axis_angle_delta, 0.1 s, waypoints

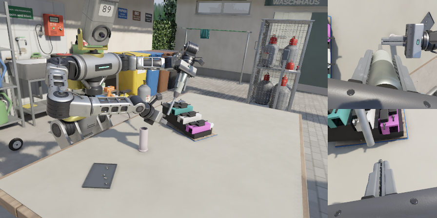R 474 28 121, 21 80 -57, 97 -26 -1, 2. L 498 123 282, 4 -50 -86, -45 -78 43, 34. Base. Camera 963 -850 526, -46 83 -32, 86 51 7

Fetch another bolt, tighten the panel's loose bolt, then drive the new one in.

right position: 0.0 0.0 0.1; gripper: 0.0
left position: 0.2 -1.2 -0.9; rotation: 0.98 -0.17 0.08 0.5; gripper: 2.4
base: 0.0 0.0 0.0
